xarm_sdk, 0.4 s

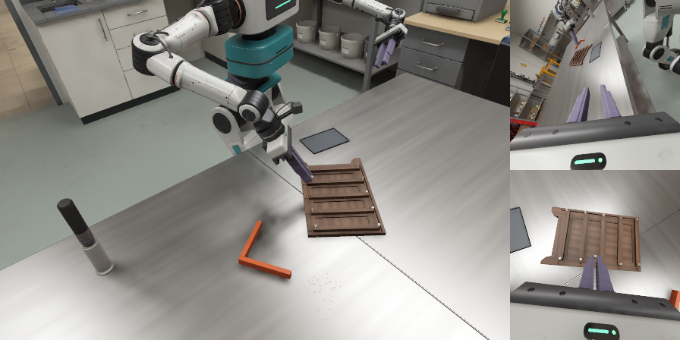R 475 -441 78, 45 24 -86, 49 -87 1, 6. L 439 282 124, 10 -91 -41, -77 19 -61, 27. Base. Camera 798 -1084 703, -48 61 -64, 82 56 -8
right.set_servo_cartesian([475.4, -440.9, 78.0, 179.1, -30.4, 30.0])
right.set_gripper_position(40)
left.set_servo_cartesian([438.8, 281.7, 123.9, -123.5, -42.8, -149.3])
left.set_gripper_position(179)
base.move(0.0, 0.0, 0.0)

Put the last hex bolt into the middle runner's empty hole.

right.set_servo_cartesian([481.9, -461.8, 51.9, 179.2, -36.7, 30.0])
right.set_gripper_position(0)
left.set_servo_cartesian([439.1, 281.8, 123.7, -123.6, -42.7, -149.2])
